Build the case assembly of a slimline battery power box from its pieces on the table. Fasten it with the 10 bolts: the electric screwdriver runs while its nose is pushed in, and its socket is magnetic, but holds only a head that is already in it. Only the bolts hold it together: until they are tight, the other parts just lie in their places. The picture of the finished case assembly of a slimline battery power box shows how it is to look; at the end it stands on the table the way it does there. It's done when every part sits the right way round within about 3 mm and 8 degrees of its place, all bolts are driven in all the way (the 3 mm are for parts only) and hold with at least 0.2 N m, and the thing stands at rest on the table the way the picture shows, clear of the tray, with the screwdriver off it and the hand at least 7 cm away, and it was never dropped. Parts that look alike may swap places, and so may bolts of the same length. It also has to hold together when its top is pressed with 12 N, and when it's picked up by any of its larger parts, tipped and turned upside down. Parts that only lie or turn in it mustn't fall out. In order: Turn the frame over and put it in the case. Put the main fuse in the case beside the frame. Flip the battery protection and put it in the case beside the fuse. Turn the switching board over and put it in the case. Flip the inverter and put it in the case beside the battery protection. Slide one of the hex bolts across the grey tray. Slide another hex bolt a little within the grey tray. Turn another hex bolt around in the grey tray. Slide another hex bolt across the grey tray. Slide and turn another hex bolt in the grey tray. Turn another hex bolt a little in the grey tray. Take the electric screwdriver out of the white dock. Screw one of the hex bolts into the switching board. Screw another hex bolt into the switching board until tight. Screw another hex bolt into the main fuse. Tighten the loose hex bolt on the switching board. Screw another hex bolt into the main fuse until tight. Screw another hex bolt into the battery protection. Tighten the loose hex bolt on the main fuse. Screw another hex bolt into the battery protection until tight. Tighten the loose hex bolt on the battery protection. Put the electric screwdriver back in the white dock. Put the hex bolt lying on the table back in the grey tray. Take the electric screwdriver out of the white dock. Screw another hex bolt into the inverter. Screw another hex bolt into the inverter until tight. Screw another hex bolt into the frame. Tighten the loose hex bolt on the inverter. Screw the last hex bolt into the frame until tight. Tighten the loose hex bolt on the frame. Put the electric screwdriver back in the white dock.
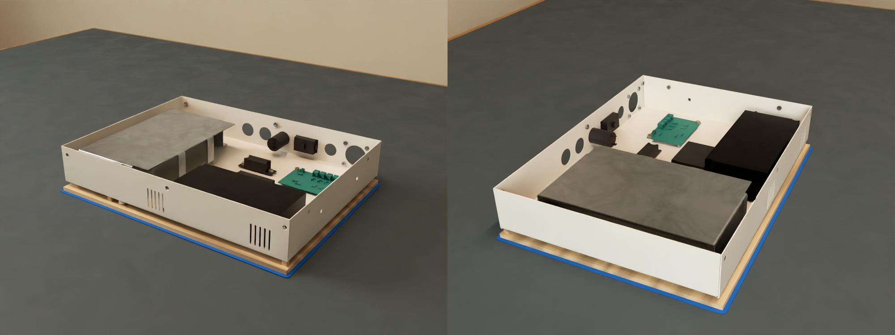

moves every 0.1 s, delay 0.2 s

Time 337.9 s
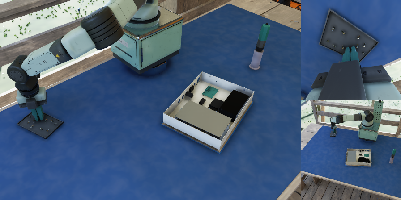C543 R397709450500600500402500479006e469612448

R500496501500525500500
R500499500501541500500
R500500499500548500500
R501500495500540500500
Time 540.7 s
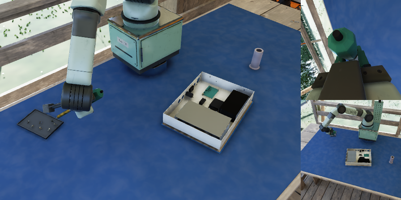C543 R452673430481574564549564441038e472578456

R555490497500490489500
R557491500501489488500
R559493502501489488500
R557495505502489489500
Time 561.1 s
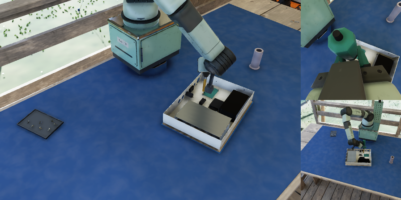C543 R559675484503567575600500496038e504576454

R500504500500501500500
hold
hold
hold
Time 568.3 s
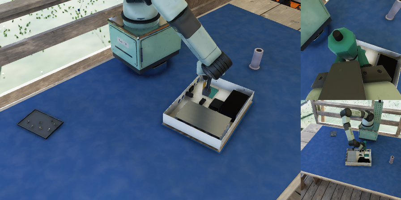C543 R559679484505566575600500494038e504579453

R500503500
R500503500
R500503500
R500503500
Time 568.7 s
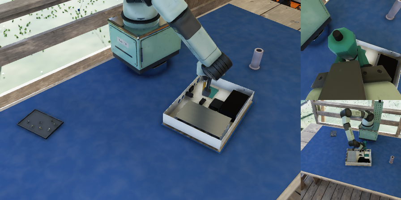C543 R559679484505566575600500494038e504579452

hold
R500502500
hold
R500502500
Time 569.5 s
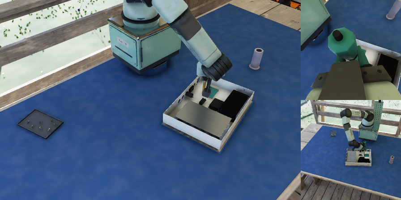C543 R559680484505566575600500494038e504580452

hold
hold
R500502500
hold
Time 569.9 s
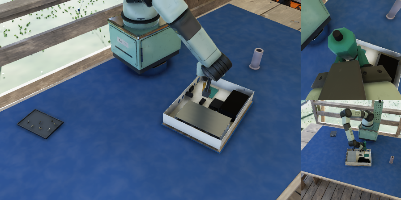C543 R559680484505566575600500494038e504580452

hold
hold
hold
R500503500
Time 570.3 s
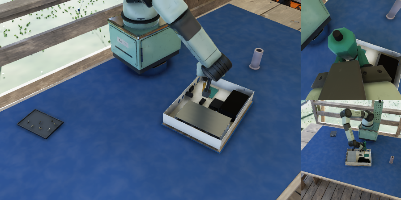C543 R559680484505566575600500494038e504580452

hold
hold
hold
hold
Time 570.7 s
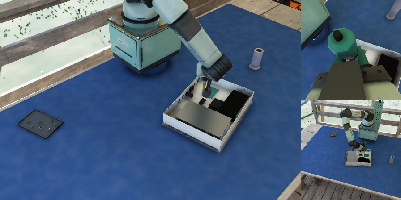C543 R559680484504566575600500494038e504580452

hold
hold
hold
R500499500
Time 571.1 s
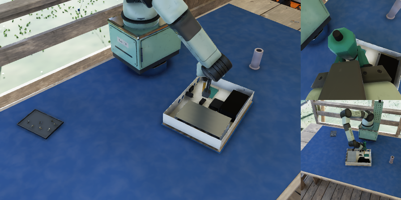C543 R559680484504566575600500494038e504580452

R500497500
R500495500
R500492500
R500489500
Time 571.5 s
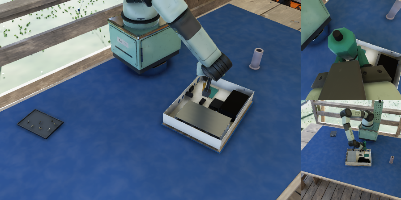C543 R559680484505566575600500494038e504579452

R500490499
hold
R500497500
hold
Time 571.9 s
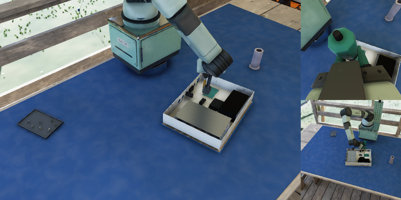C543 R559676484505566575600500494038e503577453

R500499500
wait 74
R500493500498500500500
R499483501495500501500
R497473500491501501500
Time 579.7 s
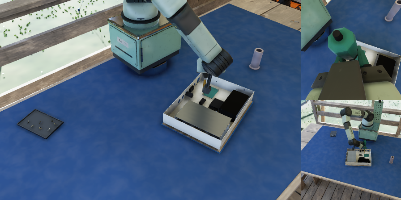C543 R559676484505566575600500494038e503576454

R494467497487502502500
R487472489484502502500
R479484478482502503500
R471497470482503503500
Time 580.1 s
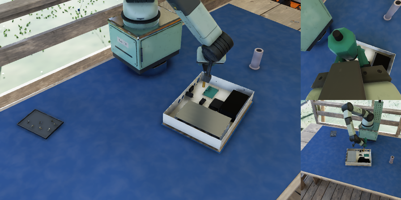C543 R557665484504578563600501492038e500558465

R465503466482503503500
R460506466483503503500
R458507468484503503500
R455507470484503503500
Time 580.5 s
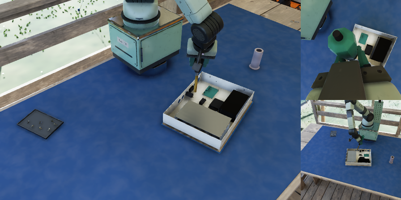C543 R544664471503592540599502488038e495548475

R452507474485503503500
R450508477486503503500
R447508479487503503500
R446507481488504503500
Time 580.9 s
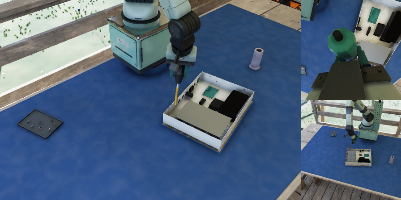C543 R525668459501598519598503482038e490543481

R447507484488504504500
R446507488489503504500
R447506492490503504500
R446506495491504503500
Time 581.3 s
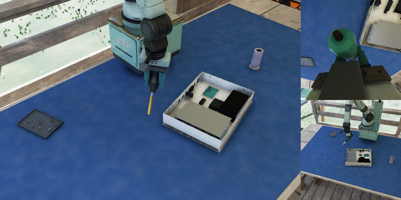C543 R502671451497600501597503477038e486540485

R446506498492503503500
R445507501493503504500
R444507503493504504500
R445505506494504504500
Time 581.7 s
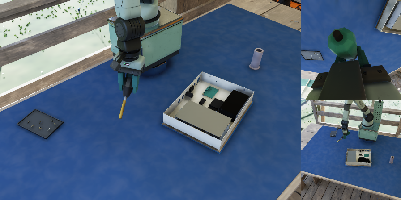C543 R479675450492599488596504472038e484540485

R444504510495503504500
R446504512495503505500
R446504514496504505500e493512486
R446503517497504505500
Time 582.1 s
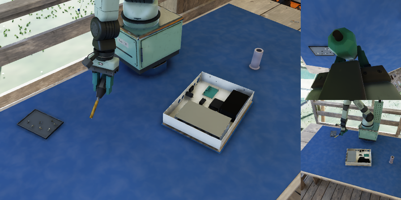C543 R456677453486597480594506467038e484544481

R447502520497503505500
R451504522498503505500
R451508522498503505500e475519487
R455518521499503505500
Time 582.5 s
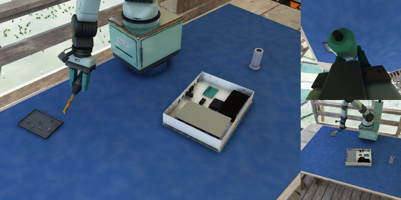C543 R433679460479595475592511461038e477549476

R465529518500503506500
R477536514501503505500
R487536509501502504500
R495530504501501503500e496538478
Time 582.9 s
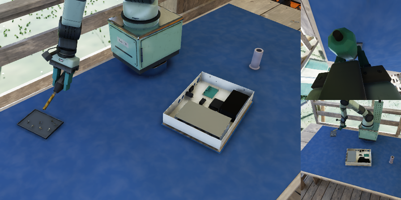C543 R416689469471592476589517457038e468565464

R498523501
R500513501
R501505501
R500501500
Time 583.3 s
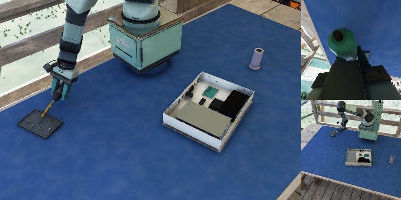C543 R414701470467592477588520456038e466578458

hold
hold
hold
hold
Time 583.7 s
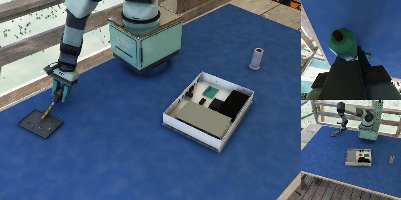C543 R414702470467592477588520456038e466578457

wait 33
R500500499
R498502497
R498503496
R498502497
R497501495
R494499491
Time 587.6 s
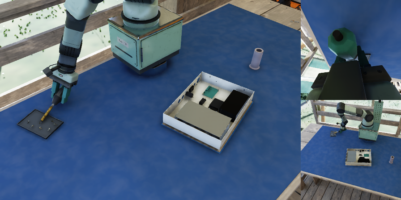C543 R413703469467592477588520456038e466579457

R492499487
R492499487500501500500
R493499487
R493500488
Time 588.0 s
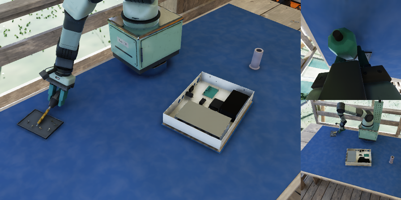C543 R410703464467592477587520456038e465579457

R494500489
R497500494
R499499497
hold
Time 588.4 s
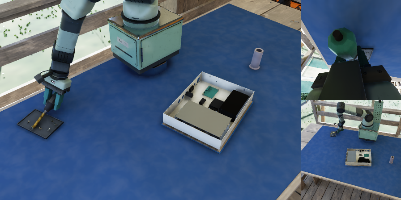C543 R407703460467591476587520455038e464579458

R500499501
R501499503
R503497505
R505494507
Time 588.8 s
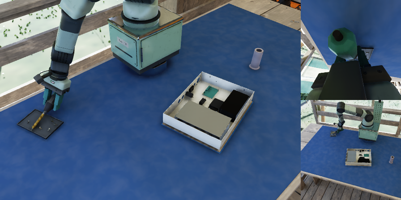C543 R407703460467591477587520456038e464579458

R505494507
hold
hold
hold
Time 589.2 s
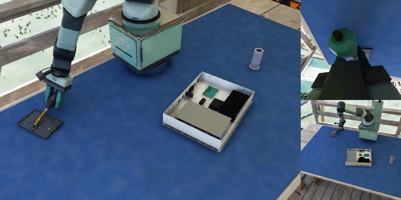C543 R409701462467592477587520455038e465577458

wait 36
R499500498
R497502495
R496503495
R497502496
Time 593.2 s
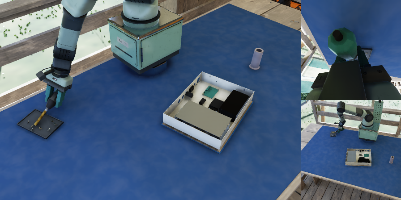C543 R409702462467592477587520456038e465578458

R498500497e497500501
R498499497
R498499497
R500499498
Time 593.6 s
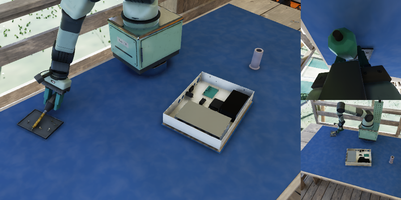C543 R407703460467592477587520456038e464578458

R501498500
R502498502
R503497505
R505495508
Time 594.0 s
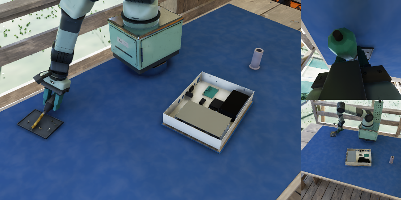C543 R407703460467592477587520455038e464578458

R504495507
hold
hold
hold
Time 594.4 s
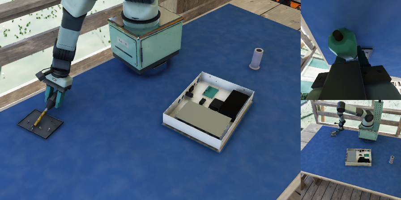C543 R409701462467592477587520456038e465577458

hold
hold
hold
hold
R500498500
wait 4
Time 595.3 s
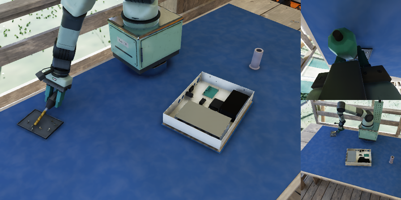C543 R409701462467592477587520456038e465577458

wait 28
R498500500500498500500
R494501500499495499500
R493502500499495498500
R496502498
R498502497
R499501497
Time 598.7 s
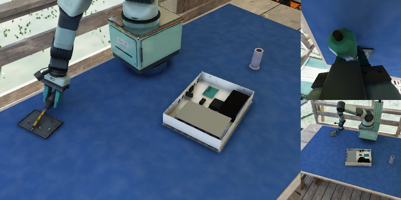C543 R407702462470592474590518460038e461578460

R499500497
R498499497
R498499498
R499499499
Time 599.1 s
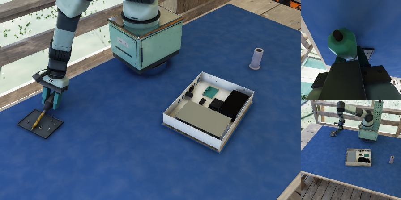C543 R406703461470592474590518460038e461578459

R501499501
R502499503e499499501
R503497505
R505494507
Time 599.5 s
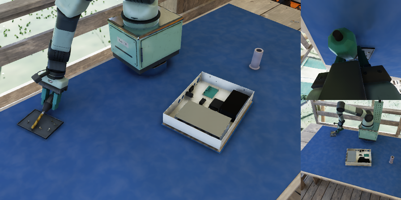C543 R406703460470592474590518460038e461578460

R504494507
hold
hold
hold
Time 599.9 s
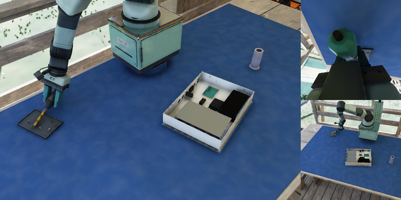C543 R407702463470592474590518460038e461577460

R501499500
hold
hold
hold
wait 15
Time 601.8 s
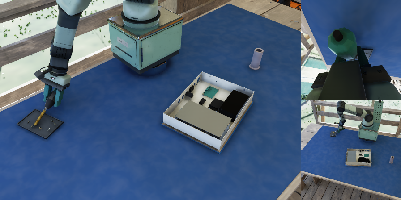C543 R408702463470592474590518460038e462577460

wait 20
R500491500500498500500
R501479499500496499500
R505466497500493498500
R510456493500490497500e501451534
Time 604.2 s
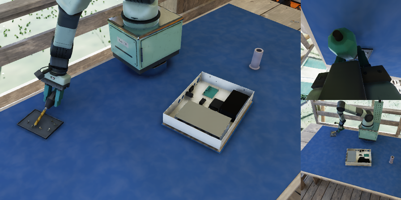C543 R407699463471592473591518462038e462573462

R520459487501487497500
R532471481502485498500
R543485477502484499500
R550492475503485500500
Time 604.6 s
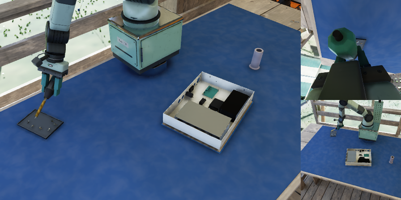C543 R414683459479593470596515477038e466556473

R552494477505486501500
R552493480505486501500
R552493483506487502500
R554493485506487503500
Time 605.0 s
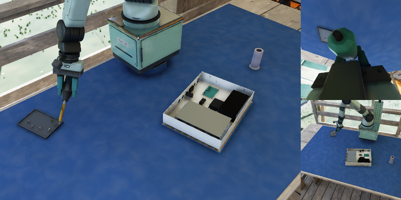C543 R434680449484595471599516499038e480550474

R552493488507488504500e522488511
R546494493507489504500e505488514
R544494494506490504500
R547493496507490504500
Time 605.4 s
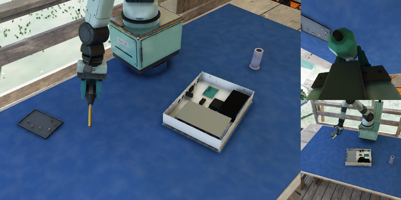C543 R456677443484596478596520519038e489545478

R552491498509489505500
R554490502510488506500
R555491504510488506500
R555491507510489506500
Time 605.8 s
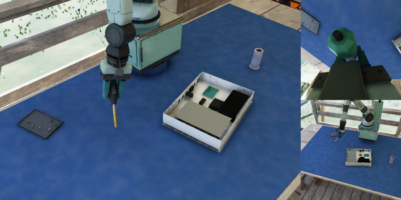C543 R476674442480597486590524536038e486542482

R552491510511490507500
R552490512511489508500
R551490513511489507500
R553491515512489508500
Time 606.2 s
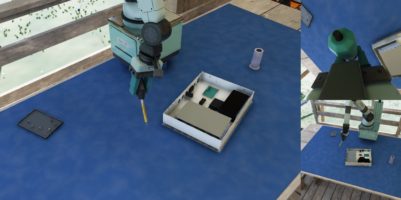C543 R499670445471596497580526553038e495543480

R553492517513490508500
R551492520513490508500
R549491522513489509500
R548492527513489509500
